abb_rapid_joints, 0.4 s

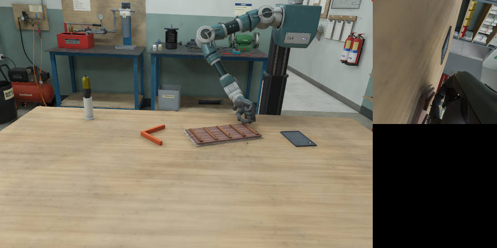R joints 28 72 -88 103 -77 -36 71, 456 -297 31, 83 -32 -46, 36 93 0, 0, tips 17 40 106, 19 53 108, 6 43 71, -10 41 63, -21 40 58. Torso joints 752. Base. Camera 1688 -604 527, -92 2 -38, 1 100 4
MoveAbsJ [28.4,71.6,-88.4,102.9,-77.3,-35.9,70.6], vmax, fine, tool0;
g_MoveTo 0.0;
Set_thumb [17.3,39.8,106.3];
Set_index [19.0,52.5,108.2];
Set_middle [6.2,43.0,71.1];
Set_ring [-9.8,40.7,63.3];
Set_little [-20.8,39.5,57.5];
Set_torso [752.1];
Set_base [0.0,0.0,0.0];

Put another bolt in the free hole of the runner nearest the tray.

MoveAbsJ [28.4,71.4,-88.4,102.5,-77.7,-35.8,71.1], vmax, fine, tool0;
g_MoveTo 0.6;
Set_thumb [17.5,41.0,105.3];
Set_index [19.1,51.5,107.1];
Set_middle [6.0,43.4,70.8];
Set_little [-20.6,39.6,57.7];
Set_base [0.0,-0.1,0.0];
